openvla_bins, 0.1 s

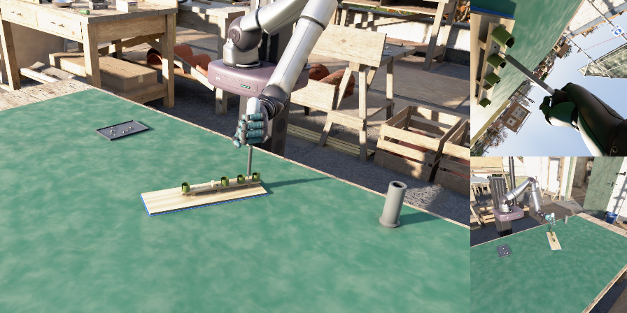R -14 -49 1086, -87 22 -45, 50 48 -72, 0, tips 35 65 102, 20 38 69, 6 36 69, -9 31 64, -22 30 62. Base. Camera 604, 5 -89 -44

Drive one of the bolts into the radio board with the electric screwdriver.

128 129 128 128 128 128 0 128 128 128 128 128 128 128 128 128 128 129 128 128 128 128 128 128 128
